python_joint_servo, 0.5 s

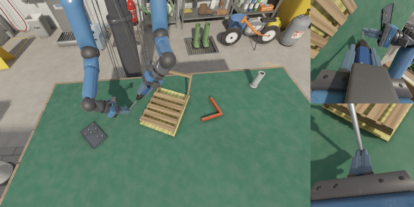R joints 12 10 74 45 -94 77, 480 -140 57, 0 72 -69, 100 0 0, 2. L joints -14 11 98 39 -96 22, 482 -26 179, -2 -64 -77, 0 -77 64, 34. Torso joints 732. Base. Camera 1006 -95 802, -56 14 -81, 33 94 -6
right.servo_j([0.210, 0.167, 1.287, 0.784, -1.636, 1.342])
right.gripper.move(0.002)
left.servo_j([-0.240, 0.188, 1.703, 0.686, -1.682, 0.390])
left.gripper.move(0.034)
torso.move(0.732)
base.move(0.000, 0.000, 0.000)

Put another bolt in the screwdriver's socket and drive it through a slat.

right.servo_j([0.209, 0.167, 1.290, 0.792, -1.639, 1.343])
right.gripper.move(0.005)
left.servo_j([-0.231, 0.185, 1.718, 0.690, -1.695, 0.391])
left.gripper.move(0.024)
